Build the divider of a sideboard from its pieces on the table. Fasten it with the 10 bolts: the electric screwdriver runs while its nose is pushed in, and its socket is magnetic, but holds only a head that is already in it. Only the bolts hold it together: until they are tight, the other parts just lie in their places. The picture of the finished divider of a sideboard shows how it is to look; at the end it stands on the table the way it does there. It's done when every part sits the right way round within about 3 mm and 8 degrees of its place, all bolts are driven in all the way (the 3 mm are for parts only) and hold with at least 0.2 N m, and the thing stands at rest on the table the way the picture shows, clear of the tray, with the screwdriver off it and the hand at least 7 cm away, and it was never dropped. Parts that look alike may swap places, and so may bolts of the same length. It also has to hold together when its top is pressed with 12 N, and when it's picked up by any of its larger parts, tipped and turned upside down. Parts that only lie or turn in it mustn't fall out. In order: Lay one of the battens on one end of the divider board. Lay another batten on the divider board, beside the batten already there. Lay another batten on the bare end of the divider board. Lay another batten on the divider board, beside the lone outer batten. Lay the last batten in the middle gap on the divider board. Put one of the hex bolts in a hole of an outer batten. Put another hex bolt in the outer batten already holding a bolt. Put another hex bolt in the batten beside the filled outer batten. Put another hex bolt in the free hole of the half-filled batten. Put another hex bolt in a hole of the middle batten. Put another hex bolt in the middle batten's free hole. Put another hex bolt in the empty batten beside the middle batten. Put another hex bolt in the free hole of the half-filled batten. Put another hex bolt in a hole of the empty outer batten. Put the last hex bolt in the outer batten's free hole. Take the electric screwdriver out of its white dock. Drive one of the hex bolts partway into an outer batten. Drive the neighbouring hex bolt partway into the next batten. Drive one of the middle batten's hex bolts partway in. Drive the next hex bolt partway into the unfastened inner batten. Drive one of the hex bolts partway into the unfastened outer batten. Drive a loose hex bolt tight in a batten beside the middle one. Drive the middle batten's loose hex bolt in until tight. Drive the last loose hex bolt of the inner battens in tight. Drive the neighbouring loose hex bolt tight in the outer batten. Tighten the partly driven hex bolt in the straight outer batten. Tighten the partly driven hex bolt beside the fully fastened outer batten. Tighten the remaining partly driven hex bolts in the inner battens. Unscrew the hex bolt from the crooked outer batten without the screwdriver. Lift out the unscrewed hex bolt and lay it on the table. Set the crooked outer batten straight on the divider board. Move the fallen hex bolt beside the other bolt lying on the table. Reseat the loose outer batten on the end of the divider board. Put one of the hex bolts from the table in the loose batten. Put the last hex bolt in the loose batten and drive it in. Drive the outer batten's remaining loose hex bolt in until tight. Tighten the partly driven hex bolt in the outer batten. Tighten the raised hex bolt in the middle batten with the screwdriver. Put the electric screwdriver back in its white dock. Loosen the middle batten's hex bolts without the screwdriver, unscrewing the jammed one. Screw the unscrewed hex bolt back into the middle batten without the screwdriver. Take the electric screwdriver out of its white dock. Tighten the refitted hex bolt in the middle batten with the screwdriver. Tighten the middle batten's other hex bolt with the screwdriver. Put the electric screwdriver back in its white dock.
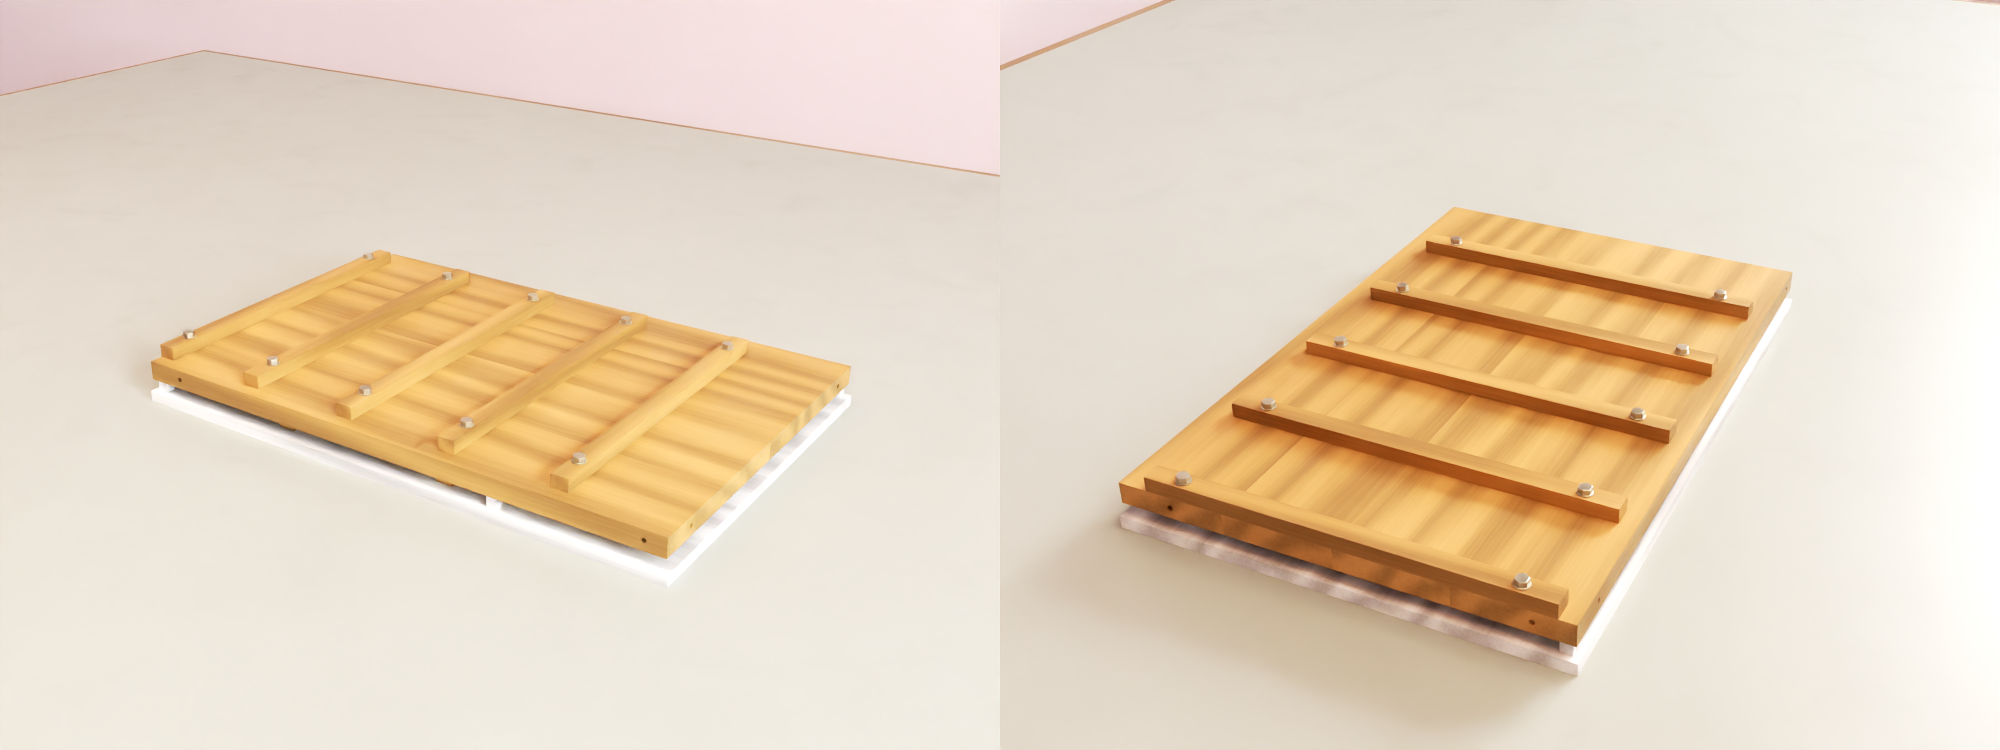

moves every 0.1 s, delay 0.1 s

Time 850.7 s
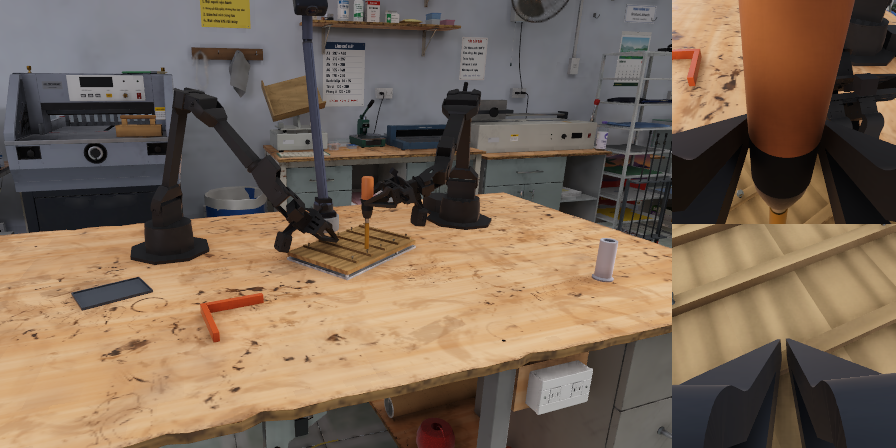C517 R505611564569564535540506409003 L518583552408535485486504599030

L499496497498504502500
L499496497498504502500
L498500498499503500500
L498505500500502499500
L498509501501501498500
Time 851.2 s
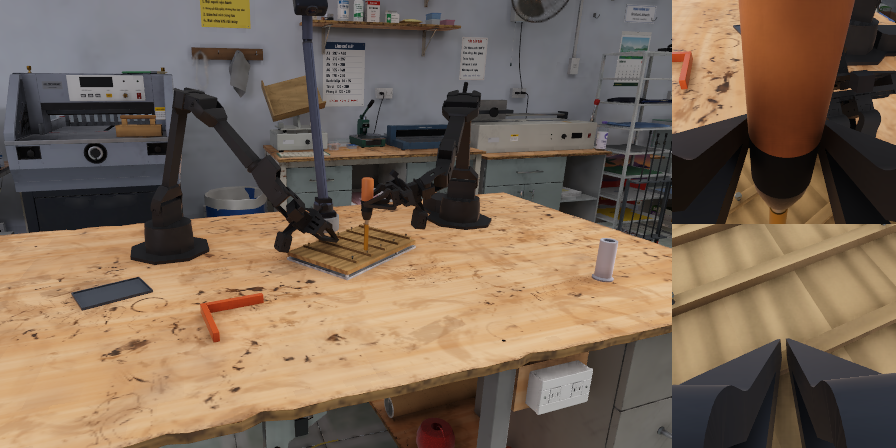C517 R505611564569564535540506409003 L518584552407534490490503599030

L499511502501500497500
L500511501
L501511500
hold
hold
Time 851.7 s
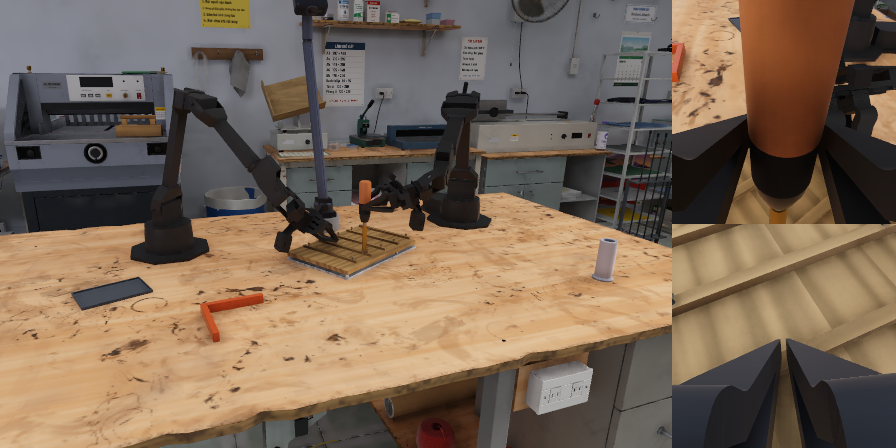C517 R505611564569564535540506409003 L517586553407536491490501600030

L504506497
hold
hold
L502495498497500500500
L499481500496499502500
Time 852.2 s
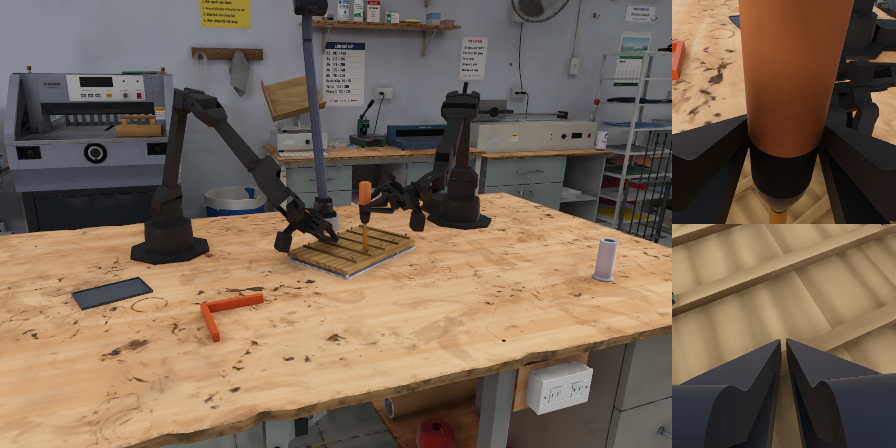C517 R505611564569564535540506409003 L517587553407536491490500600030

L498473502494499503500
L497470503494497503500
L497466502493497504500
L497460499493496504500
L498457497494495504500
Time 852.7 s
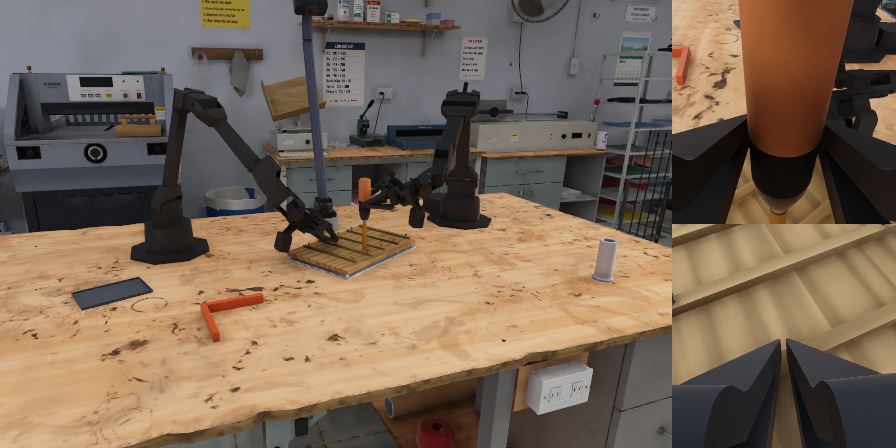C517 R505611564569564535540506409003 L516584553407535488488503599030

L500456495496492503500
L500458496497491503500
L500462497496492503500
L500469499
hold
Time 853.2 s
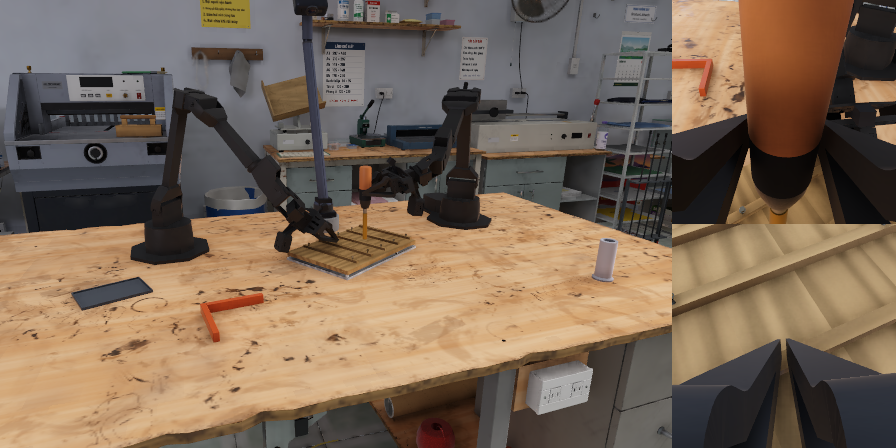C517 R505611564569564535540506409003 L517576552409535479479504598030

hold
L500478501497499503500
hold
hold
hold
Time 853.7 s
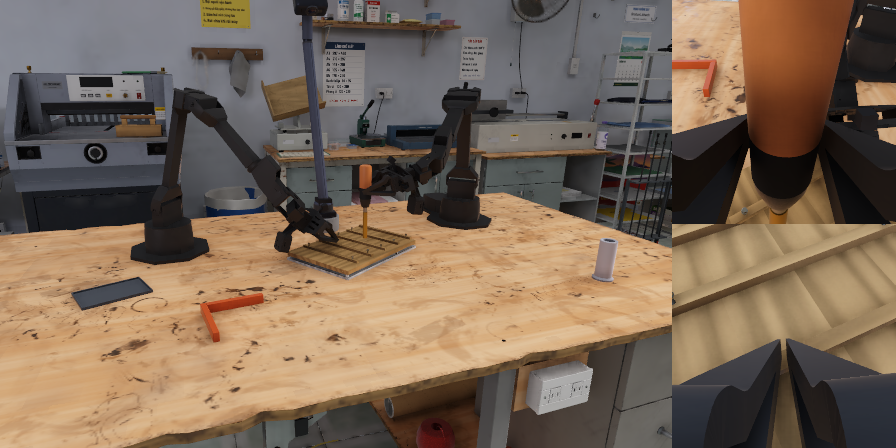C517 R505611564569564535540506409003 L517576551409535477477504597030

hold
hold
hold
hold
hold
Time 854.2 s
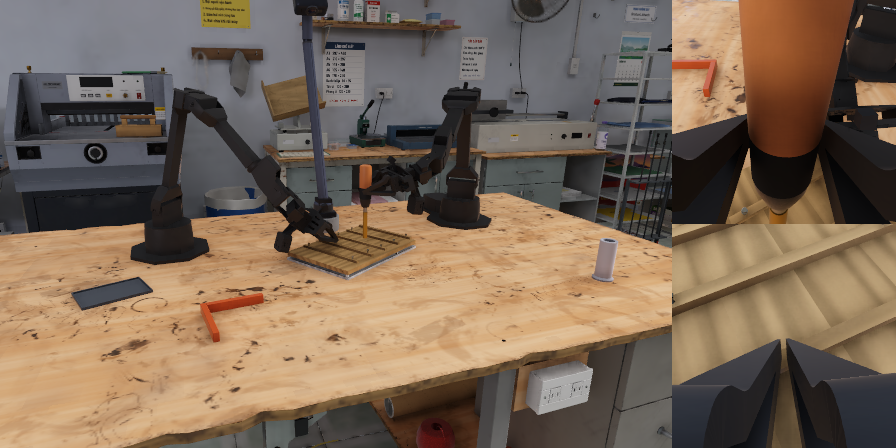C517 R505611564569564535540506409003 L517576551409535477477504597030

hold
hold
hold
hold
hold
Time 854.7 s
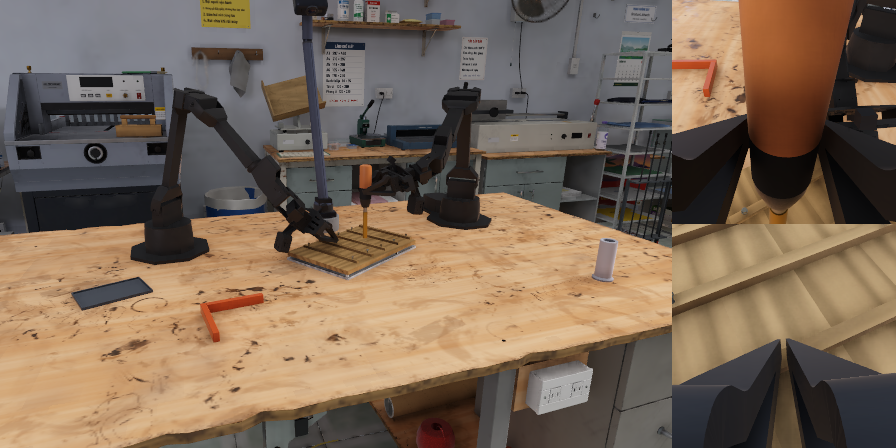C517 R505611564569564535540506409003 L517576551409535477477504597030

hold
hold
hold
hold
hold
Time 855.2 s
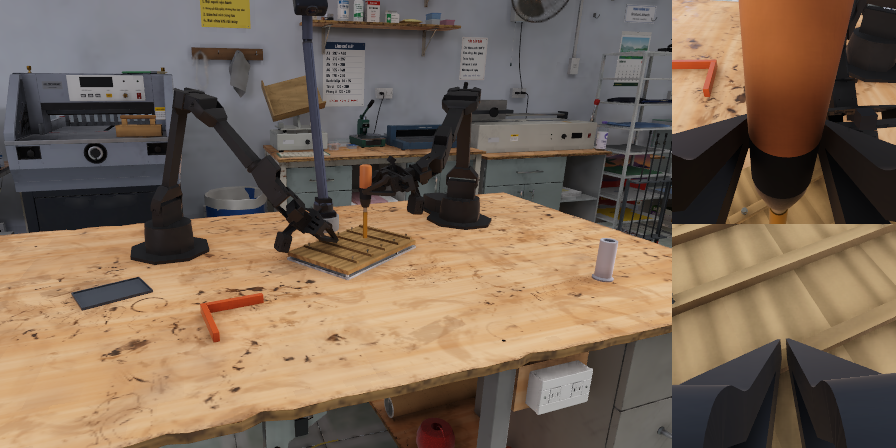C517 R505611564569564535540506409003 L517576551409535477477504597030

hold
hold
hold
hold
hold
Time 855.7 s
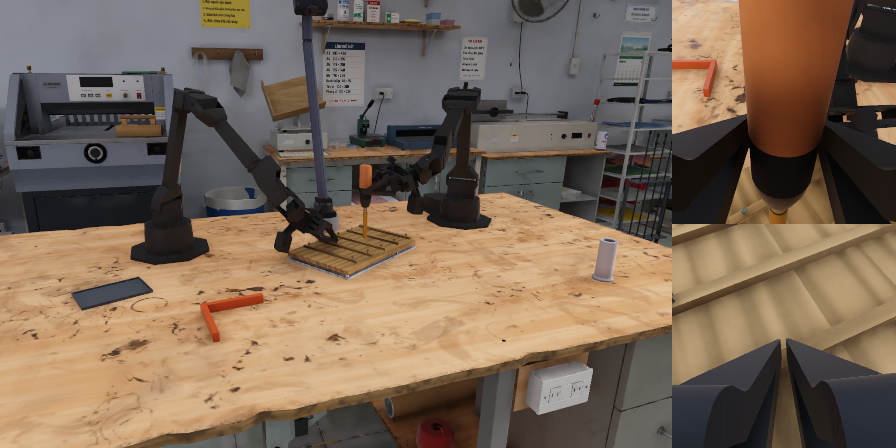C517 R505611563569564535540506409003 L517576551409535477477504597030

hold
hold
hold
hold
hold
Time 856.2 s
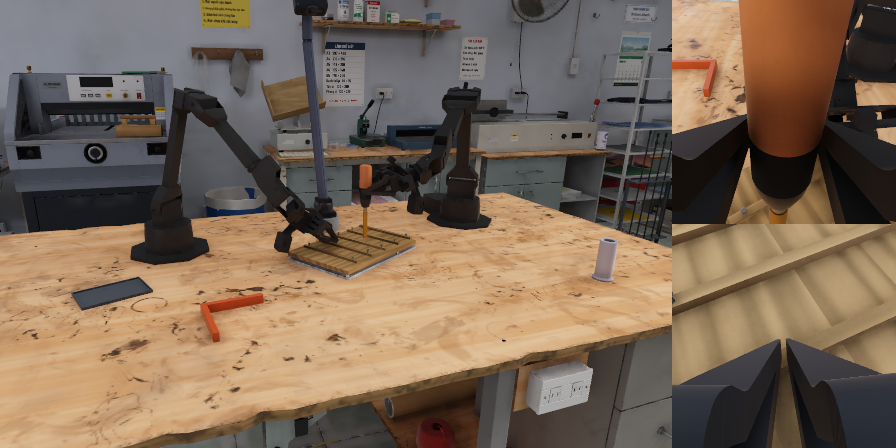C517 R505611563569564535540506409003 L517576551409535477477504597030

hold
hold
hold
hold
hold
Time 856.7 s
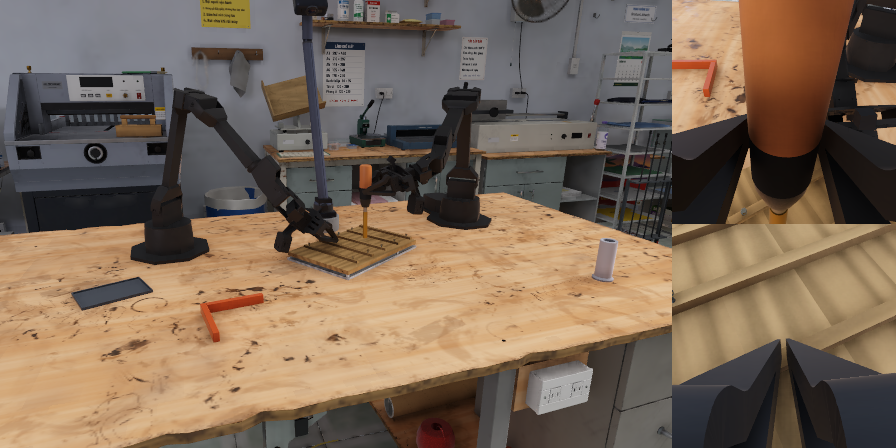C517 R505611563569564535540506409003 L517576551409535477477504597030

hold
hold
hold
hold
hold
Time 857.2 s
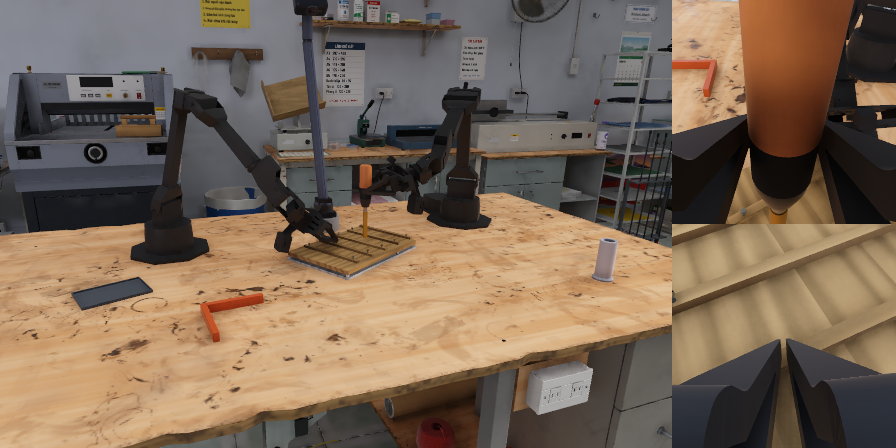C517 R505611563569564535540506409003 L517576551409535477477504597030

hold
hold
hold
hold
hold
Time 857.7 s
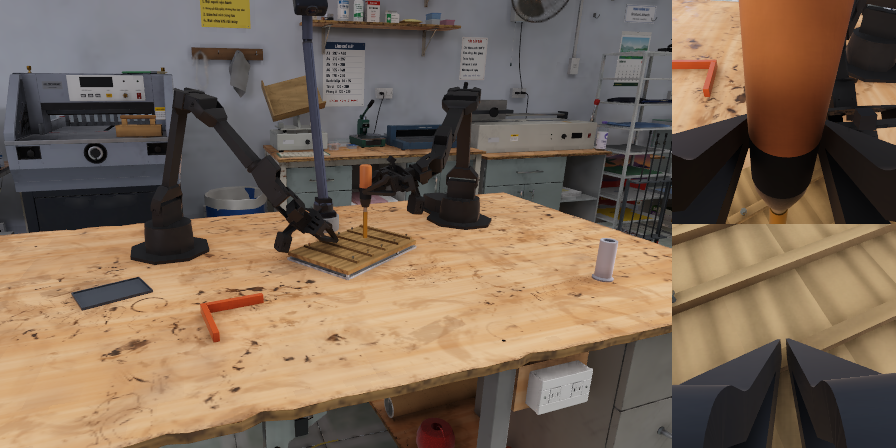C517 R505611563569564535540506409003 L517576551409535477477504597030

hold
hold
hold
hold
hold
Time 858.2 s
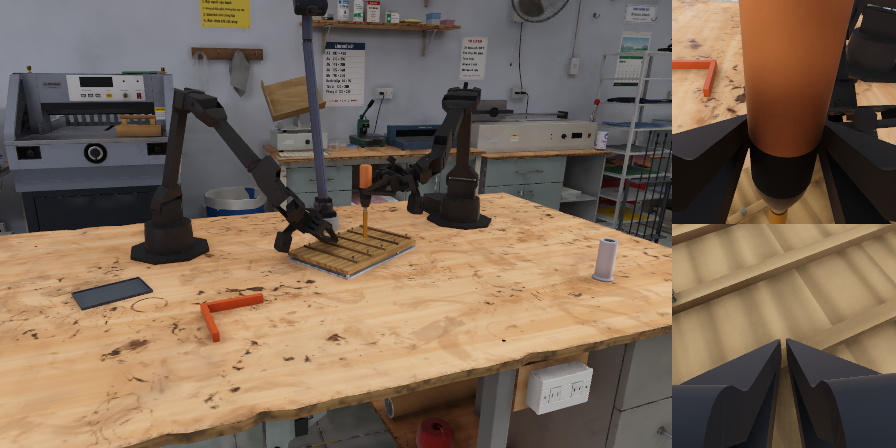C517 R505611563569564535540506409003 L517576551409535477477504597030

hold
hold
hold
hold
hold
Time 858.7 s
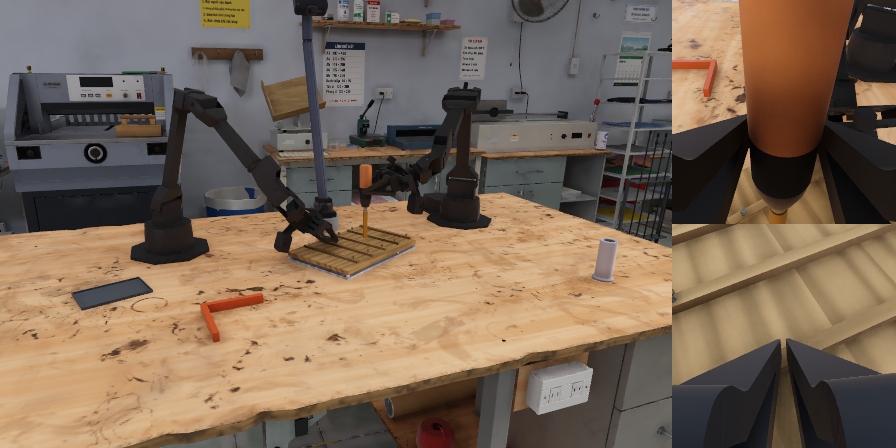C517 R505611563569564535540506409003 L517576551409535477477504597030

hold
hold
hold
hold
hold
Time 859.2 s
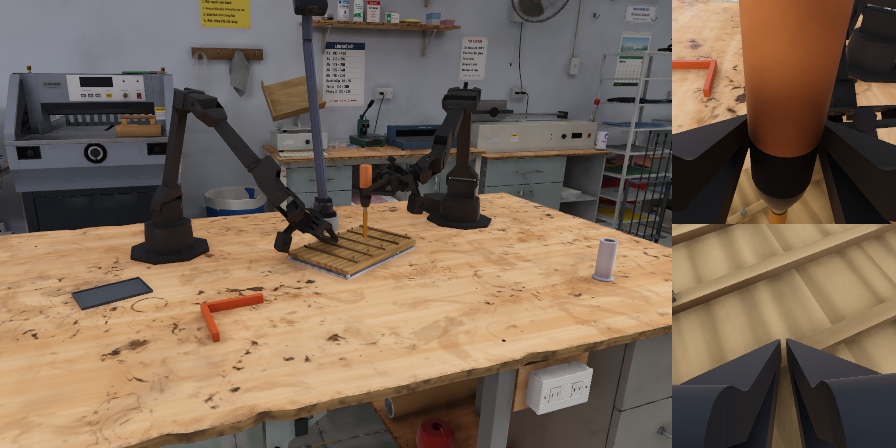C517 R505611563569564535540506409003 L517576551409535477477504597030

hold
hold
hold
hold
hold
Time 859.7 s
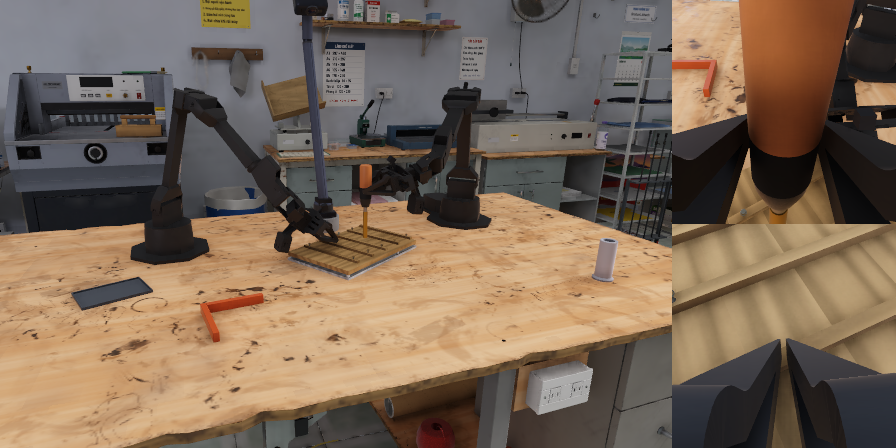C517 R505611563569564535540506409003 L517576551409535477477504597030

hold
hold
hold
hold
hold
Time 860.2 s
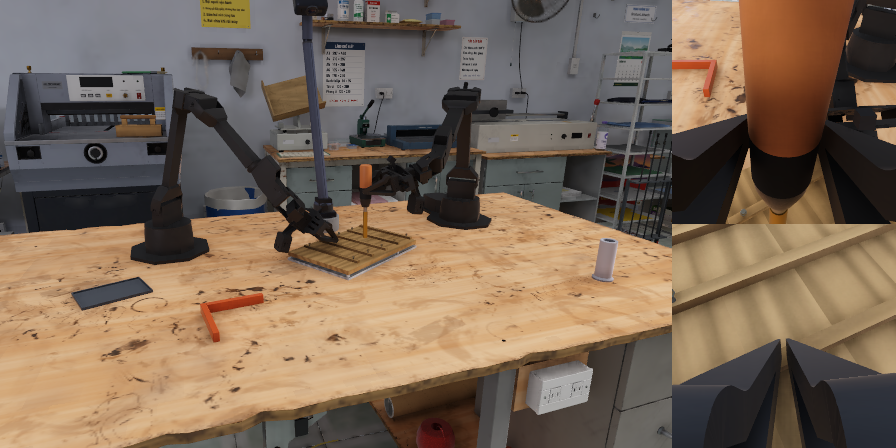C517 R505611563569564535540506409003 L517576551409535477477504597030

hold
hold
hold
hold
hold
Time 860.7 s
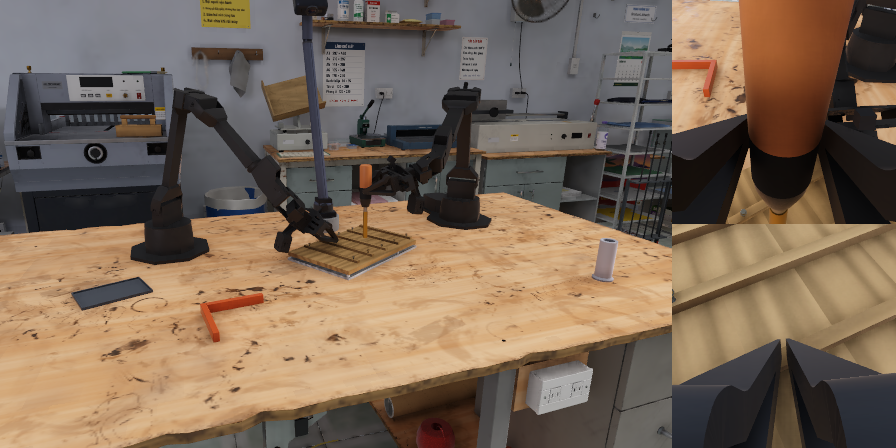C517 R505611563569564535540506409003 L517575551409535477477504597030

hold
hold
hold
hold
hold
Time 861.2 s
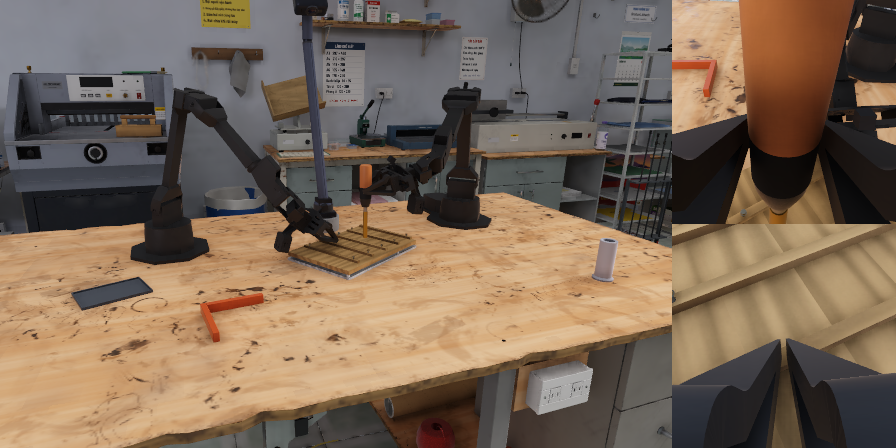C517 R505611563569564535540506409003 L517575551409535477477504597030

hold
hold
hold
hold
hold
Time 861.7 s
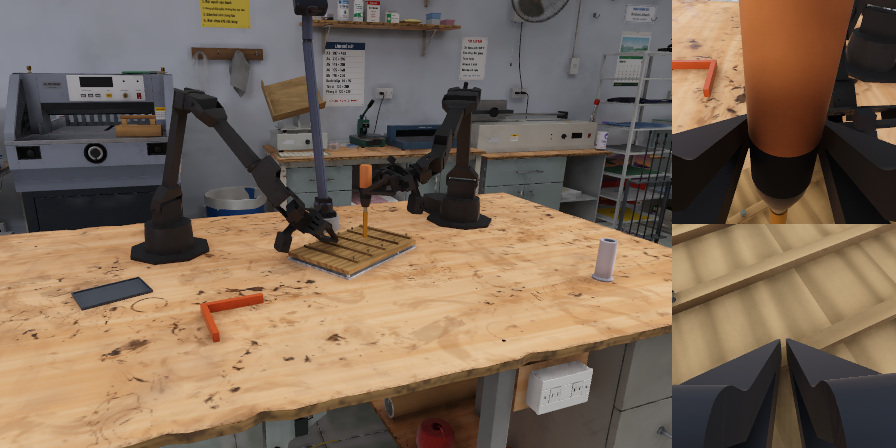C517 R505611563569564535540506409003 L517575551409535477477504597030

hold
hold
hold
hold
hold
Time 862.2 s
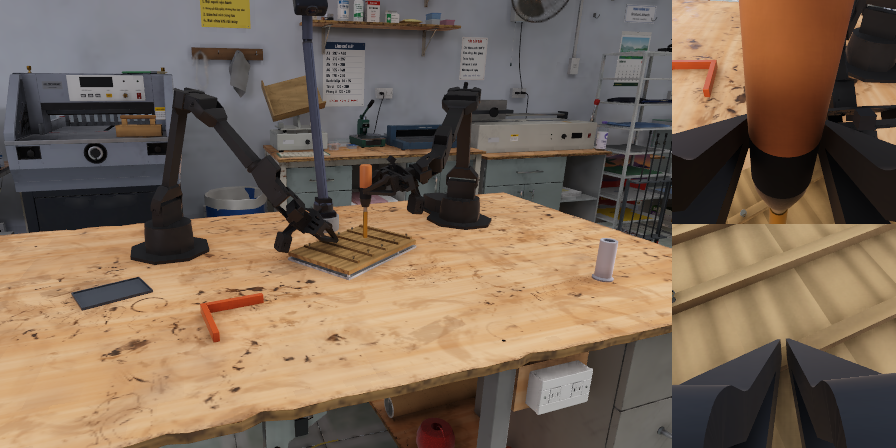C517 R505611563569564535540506409003 L517575551409535477477504597030

hold
hold
hold
hold
hold
